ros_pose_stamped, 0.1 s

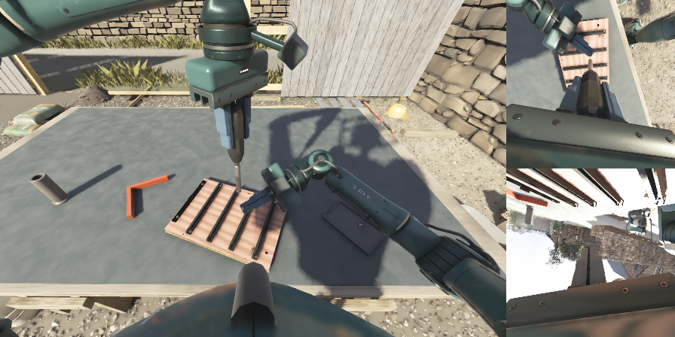R 387 17 125, -37 87 -34, -76 -49 -43, 2. L 388 31 330, -1 0 -100, -77 64 0, 30. Base. Head 0 43. Camera 112 0 510, 73 0 -68, 0 -100 0
right_pose: {position: {x: 0.3867, y: 0.0173, z: 0.1247}, orientation: {x: -0.769, y: 0.277, z: 0.392, w: 0.422}}
right_gripper: {position: 0.0016}
left_pose: {position: {x: 0.3882, y: 0.0306, z: 0.3302}, orientation: {x: 0.427, y: -0.904, z: -0.001, w: 0.003}}
left_gripper: {position: 0.0297}
base: {forward: 0.0000, left: 0.0000, turn_left: 0.000}
head: {pan: 0.002, tilt: 0.749}

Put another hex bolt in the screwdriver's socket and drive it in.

right_pose: {position: {x: 0.3849, y: 0.0144, z: 0.1290}, orientation: {x: -0.710, y: 0.359, z: 0.471, w: 0.380}}
right_gripper: {position: 0.0000}
left_pose: {position: {x: 0.3816, y: 0.0245, z: 0.3315}, orientation: {x: 0.427, y: -0.904, z: -0.001, w: 0.003}}
left_gripper: {position: 0.0000}
head: {pan: 0.000, tilt: 0.749}
